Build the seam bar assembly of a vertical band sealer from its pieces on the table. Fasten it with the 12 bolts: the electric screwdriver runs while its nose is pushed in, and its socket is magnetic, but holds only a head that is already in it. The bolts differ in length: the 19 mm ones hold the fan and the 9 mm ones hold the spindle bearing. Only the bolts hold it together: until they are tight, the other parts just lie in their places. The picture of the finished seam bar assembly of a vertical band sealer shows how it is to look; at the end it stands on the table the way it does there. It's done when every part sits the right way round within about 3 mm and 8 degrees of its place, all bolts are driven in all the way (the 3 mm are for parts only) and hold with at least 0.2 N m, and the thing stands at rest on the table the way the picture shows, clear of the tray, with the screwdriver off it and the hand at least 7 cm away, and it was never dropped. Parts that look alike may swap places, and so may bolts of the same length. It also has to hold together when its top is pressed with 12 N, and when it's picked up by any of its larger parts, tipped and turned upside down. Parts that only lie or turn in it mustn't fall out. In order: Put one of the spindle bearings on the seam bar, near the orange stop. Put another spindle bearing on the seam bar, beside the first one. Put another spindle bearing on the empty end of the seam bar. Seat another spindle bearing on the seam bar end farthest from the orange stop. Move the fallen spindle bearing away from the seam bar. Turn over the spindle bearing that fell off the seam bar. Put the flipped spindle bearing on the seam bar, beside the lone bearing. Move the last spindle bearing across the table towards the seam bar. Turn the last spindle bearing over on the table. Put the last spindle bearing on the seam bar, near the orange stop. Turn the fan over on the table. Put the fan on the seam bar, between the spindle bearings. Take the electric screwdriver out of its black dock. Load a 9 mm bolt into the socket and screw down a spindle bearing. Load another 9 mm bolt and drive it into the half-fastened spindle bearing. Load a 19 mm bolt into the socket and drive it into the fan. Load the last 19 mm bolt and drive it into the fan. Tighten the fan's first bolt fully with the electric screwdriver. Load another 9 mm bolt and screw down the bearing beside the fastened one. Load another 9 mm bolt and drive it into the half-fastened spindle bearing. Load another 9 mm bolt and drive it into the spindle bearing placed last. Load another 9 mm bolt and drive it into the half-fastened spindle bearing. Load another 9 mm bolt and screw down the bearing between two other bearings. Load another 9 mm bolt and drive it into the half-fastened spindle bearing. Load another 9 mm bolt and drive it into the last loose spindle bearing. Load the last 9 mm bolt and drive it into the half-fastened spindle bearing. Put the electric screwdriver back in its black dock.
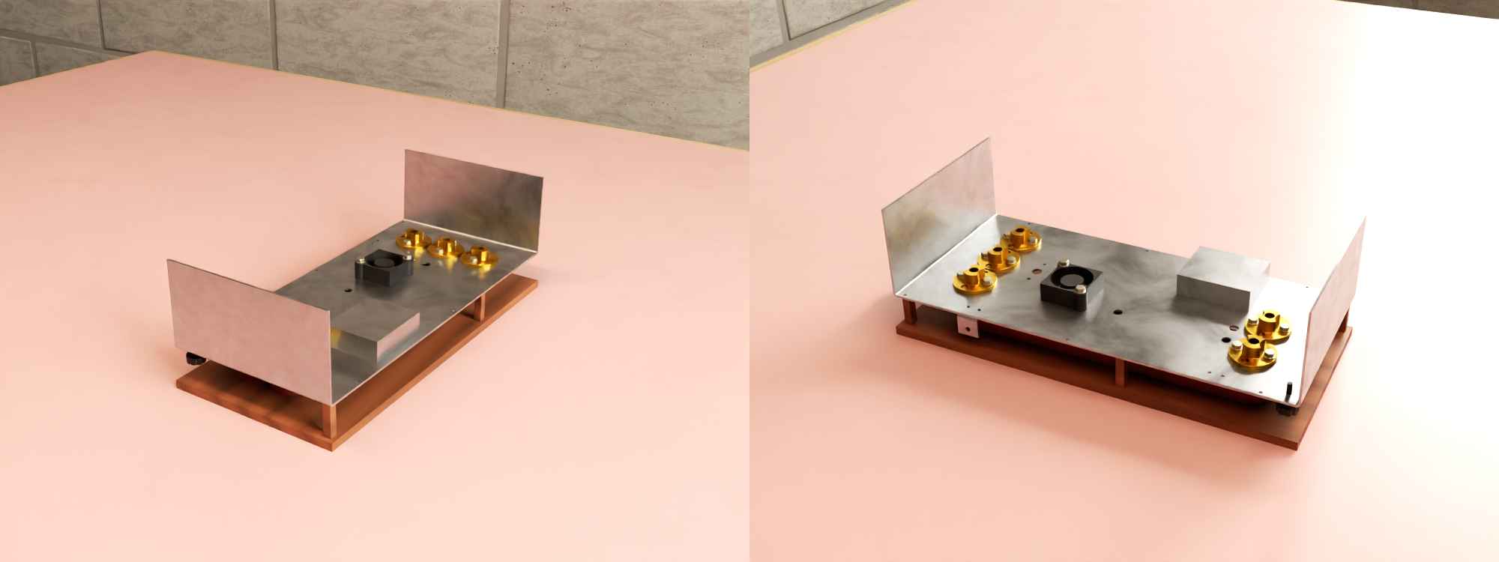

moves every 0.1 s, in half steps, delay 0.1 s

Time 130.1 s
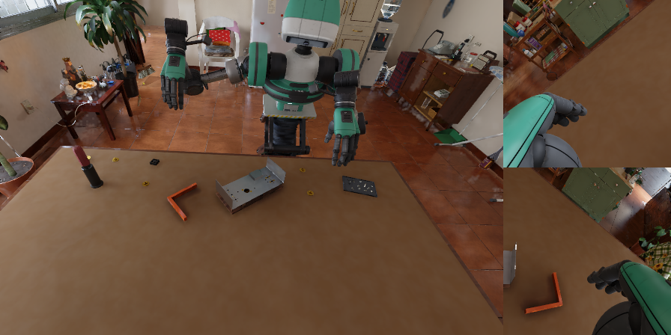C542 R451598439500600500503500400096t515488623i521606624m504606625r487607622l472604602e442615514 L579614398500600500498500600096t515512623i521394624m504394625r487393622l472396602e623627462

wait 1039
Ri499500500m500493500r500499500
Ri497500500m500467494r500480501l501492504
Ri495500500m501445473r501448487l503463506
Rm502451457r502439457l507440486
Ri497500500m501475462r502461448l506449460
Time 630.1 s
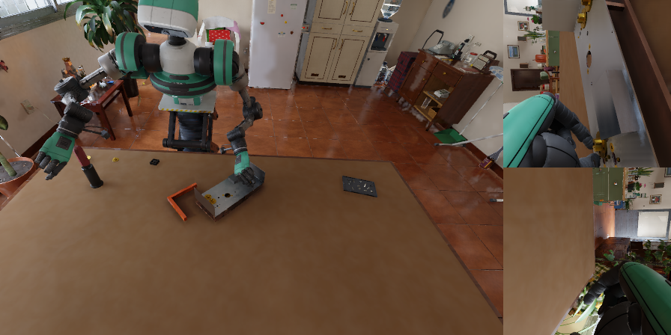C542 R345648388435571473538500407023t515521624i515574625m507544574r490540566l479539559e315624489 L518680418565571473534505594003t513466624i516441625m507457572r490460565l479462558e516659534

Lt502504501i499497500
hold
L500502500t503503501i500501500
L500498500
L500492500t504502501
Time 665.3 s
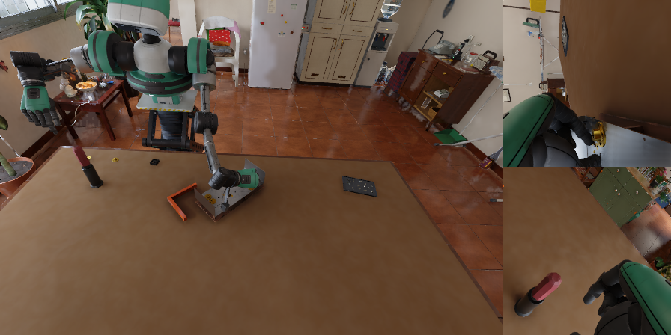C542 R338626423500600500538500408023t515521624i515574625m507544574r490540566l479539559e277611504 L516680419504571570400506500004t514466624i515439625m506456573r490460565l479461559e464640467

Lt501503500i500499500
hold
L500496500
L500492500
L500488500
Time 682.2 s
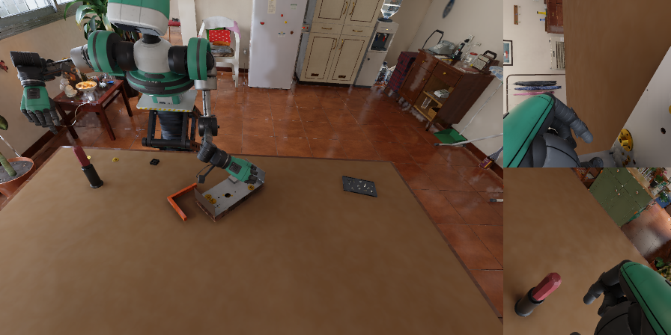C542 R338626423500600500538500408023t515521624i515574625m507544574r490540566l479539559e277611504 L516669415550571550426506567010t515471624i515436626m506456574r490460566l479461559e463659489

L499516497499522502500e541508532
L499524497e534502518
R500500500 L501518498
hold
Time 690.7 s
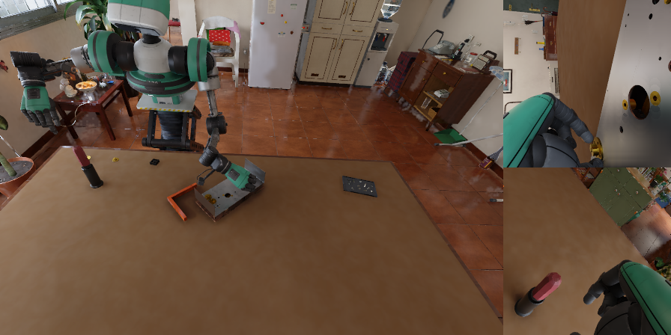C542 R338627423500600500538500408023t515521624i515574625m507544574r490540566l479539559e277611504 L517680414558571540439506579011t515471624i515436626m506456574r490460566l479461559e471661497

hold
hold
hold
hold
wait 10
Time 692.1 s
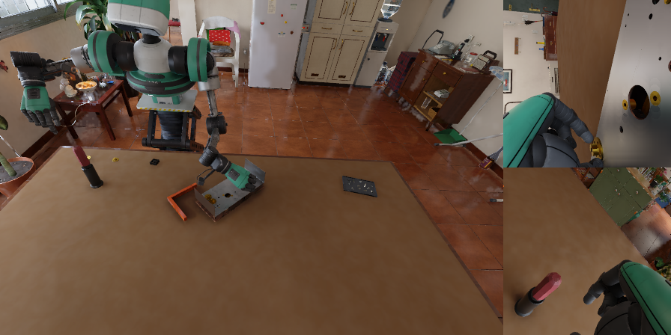C542 R338627423500600500538500408023t515521624i515574625m507544574r490540566l479539559e277611504 L517680414558571540439506579011t515471624i515436626m506456574r490460566l479461559e471661497

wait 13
Li500501500
Lt500496500i500506500
hold
Lt500496500i501506500
Lt500496500i501506500
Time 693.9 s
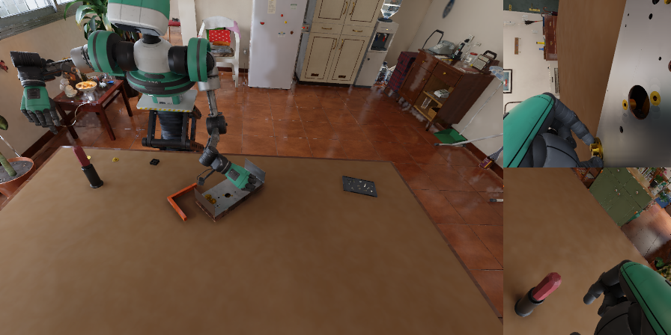C542 R338627423500600500538500408023t515521624i515574625m507544574r490540566l479539559e277611504 L517680414558571540439506579006t515469624i515440626m506456574r490460566l479461559e471661497

Li501506500
Lt500496500i500502499
Lt501498499i501505498m500500499r500500499
Lm500500497r500499498l500500498
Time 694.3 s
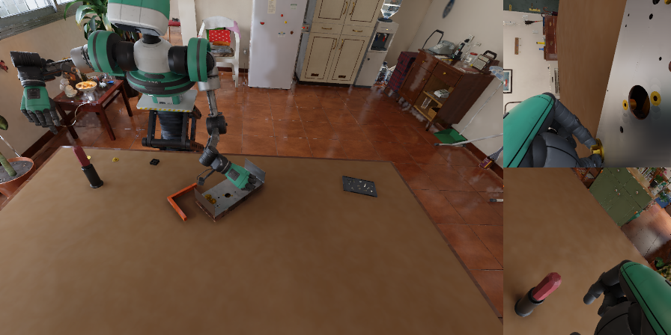C542 R338627423500600500538500408023t515521624i515574625m507544574r490540566l479539559e277611504 L517680414558571540439506579000t515466624i516445626m506456574r490460566l479461559e471661497

Lt501498499i501505499r500500497
Lt500498500m500500497r500500497l501499498
Lr500499498l501499498
hold
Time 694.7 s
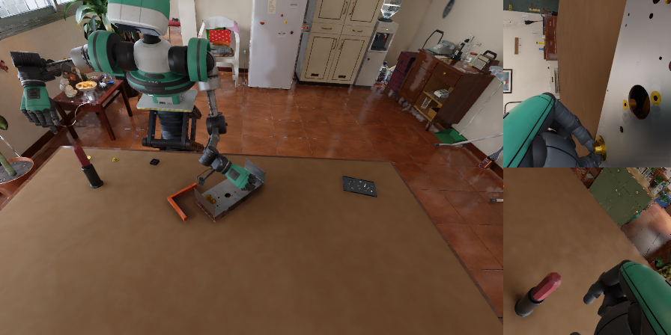C542 R338627423500600500538500408023t515521624i515574625m507544574r490540566l479539559e277611504 L517680414558571540439506579000t515463623i517449625m506456571r490460563l479461557e471661497

Lm500500499l500500499
Lt500499500
Li500501500
hold
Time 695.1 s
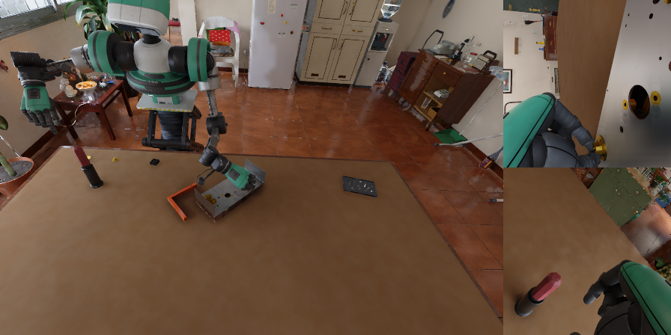C542 R338627423500600500538500408023t515521624i515574625m507544574r490540566l479539559e277611504 L517680414558571540439506579000t515462624i517450625m506456570r490459562l479460556e471661497

Lr500500499
Lt500499500i500501500
hold
hold
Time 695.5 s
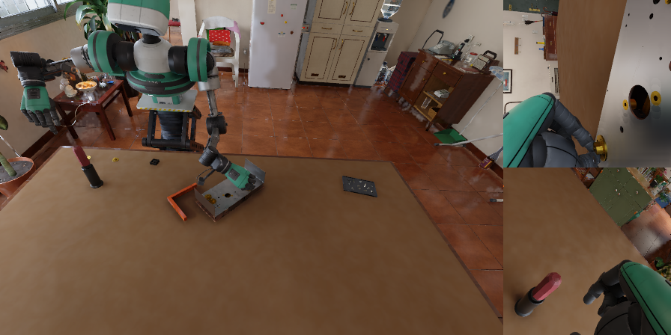C542 R338627423500600500538500408023t515521624i515574625m507544574r490540566l479539559e277611504 L517680414558571540439506579000t515462624i517451625m506456569r490459561l479460556e471661497

Lt500499500i500502500
hold
hold
Lt501496500i500501500
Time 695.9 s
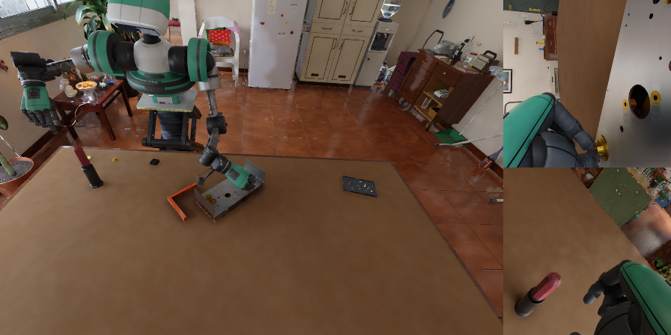C542 R338627423500600500538500408023t515521624i515574625m507544574r490540566l479539559e277611504 L517680414558571540439506579000t515461624i517452624m506456569r490459561l479460556e471661497

hold
hold
hold
hold
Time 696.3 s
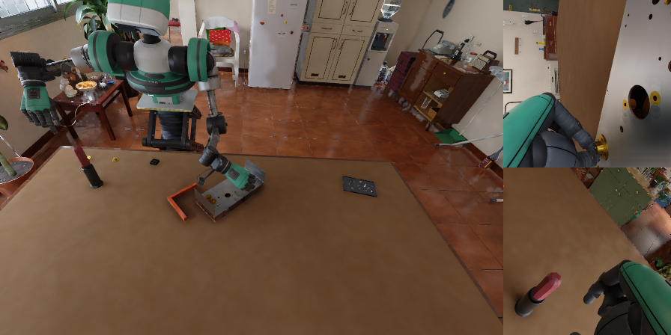C542 R338627423500600500538500408023t515521624i515574625m507544574r490540566l479539559e277611504 L517680414558571540439506579000t515460624i517451625m506456569r490459561l479460556e471661497

hold
hold
hold
hold
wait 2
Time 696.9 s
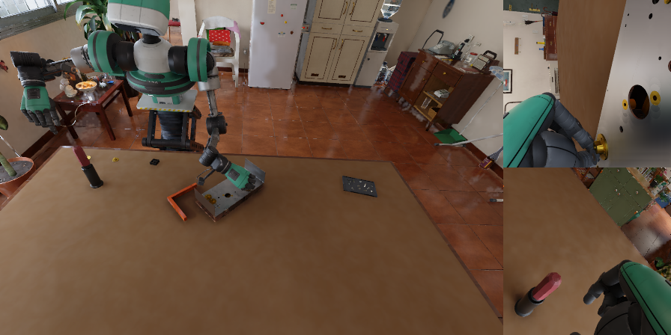C542 R338627423500600500538500408023t515521624i515574625m507544574r490540566l479539559e277611504 L517680414558571540439506579000t515460624i517451625m506456569r490459561l479460556e471661497

hold
hold
hold
hold
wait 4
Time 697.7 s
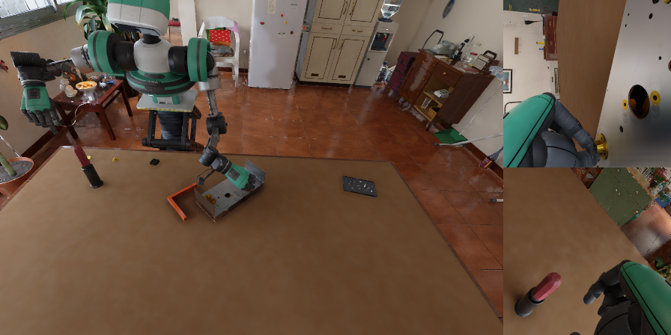C542 R338627423500600500538500408023t515521624i515574625m507544574r490540566l479539559e277611504 L517680414558571540439506579000t515460624i517451625m506456569r490459561l479460556e471661497

hold
hold
hold
hold
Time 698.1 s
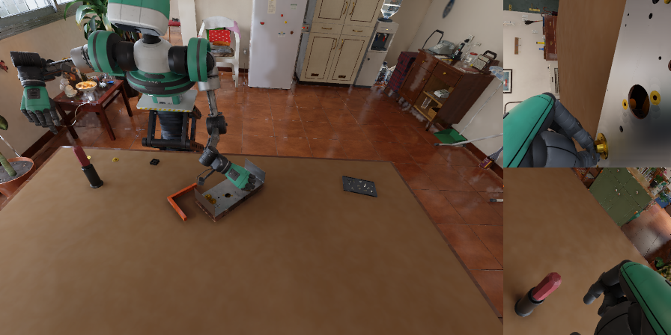C542 R338627423500600500538500408023t515521624i515574625m507544574r490540566l479539559e277611504 L517680414558571540439506579000t515460624i517451625m506456569r490459561l479460556e471661497

hold
hold
hold
hold
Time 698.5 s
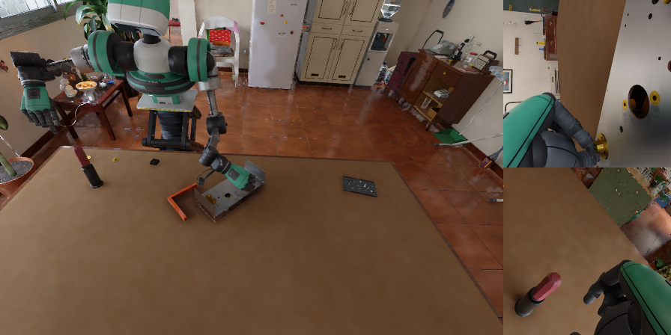C542 R338627423500600500538500408023t515521624i515574625m507544574r490540566l479539559e277611504 L517680414558571540439506579000t515460624i517451625m506456569r490459561l479460556e471661497

hold
hold
L500500500500498500500
hold
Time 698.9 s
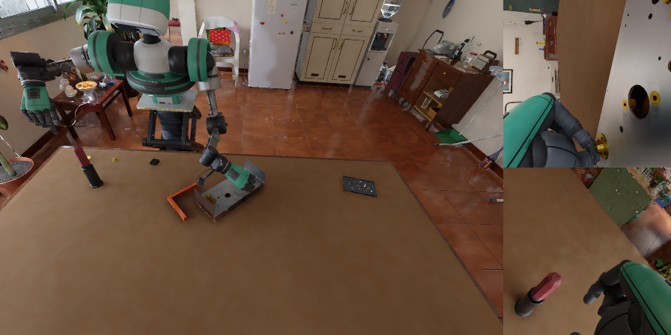C542 R338627423500600500538500408023t515521624i515574625m507544574r490540566l479539559e277611504 L517680414558571540439506579000t515460624i517451625m506456569r490459561l479460556e471661497

L500500500500500500500
hold
hold
hold
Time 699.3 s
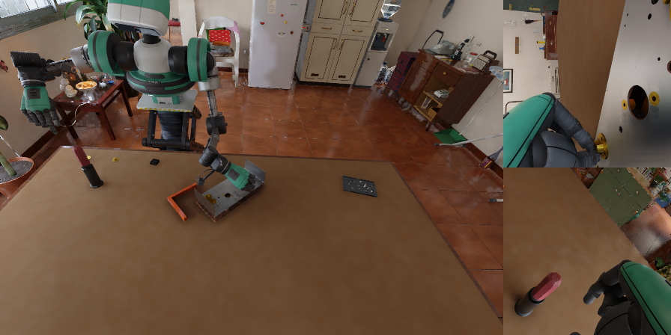C542 R338627423500600500538500408023t515521624i515574625m507544574r490540566l479539559e277611504 L517680414558570540439506579000t515460624i517451625m506456569r490459561l479460556e471661497

hold
hold
hold
hold
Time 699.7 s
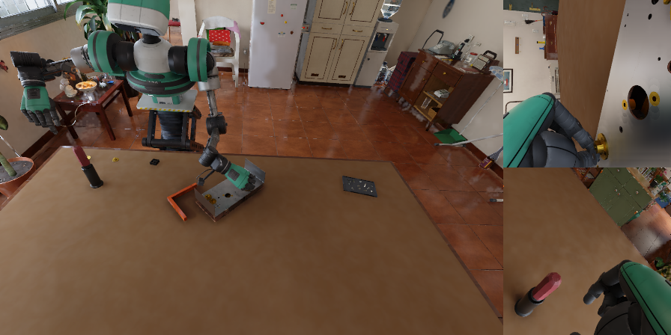C542 R338627423500600500538500408023t515521624i515574625m507544574r490540566l479539559e277611504 L517680414558570540439506579000t515460624i517451625m506456569r490459561l479460556e471661497

hold
hold
hold
hold
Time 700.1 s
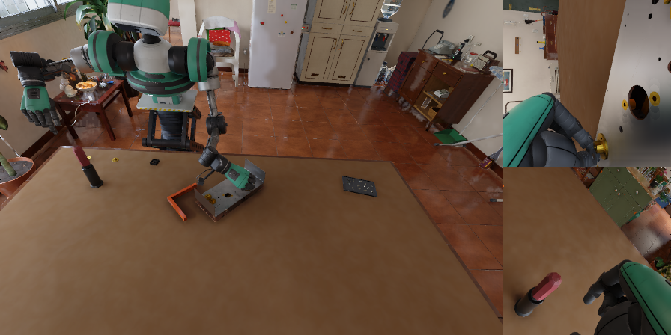C542 R338627423500600500538500408023t515521624i515574625m507544574r490540566l479539559e277611504 L517680414558571540439506579000t515460624i517451625m506456569r490459561l479460556e471661497

hold
hold
hold
hold
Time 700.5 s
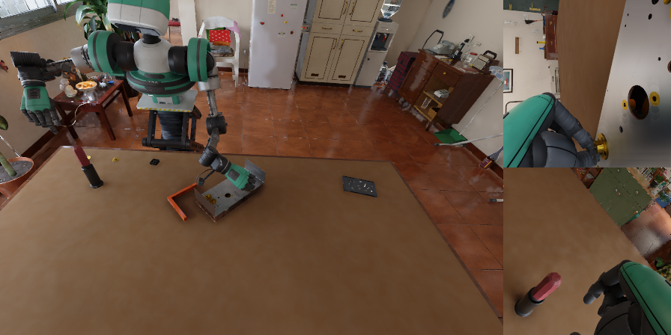C542 R338627423500600500538500408023t515521624i515574625m507544574r490540566l479539559e277611504 L517680414558571540439506579000t515460624i517451625m506456569r490459561l479460556e471661497

hold
hold
hold
hold
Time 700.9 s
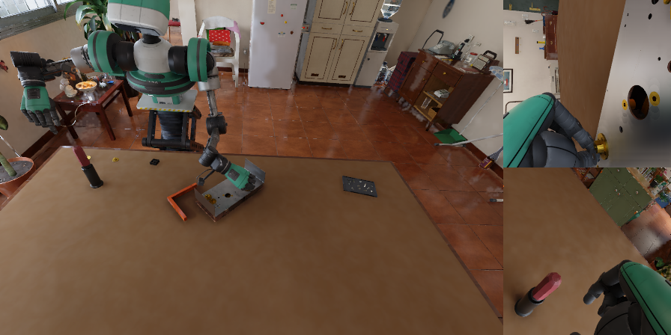C542 R338627423500600500538500408023t515521624i515574625m507544574r490540566l479539559e277611504 L517680414558571540439506579000t515460624i517451625m506456569r490459561l479460556e471661497

hold
Lt501494498i501506498
L502498501t502483493i503516493
L501494503t503474488i505525487m500500498r499500499l500499499
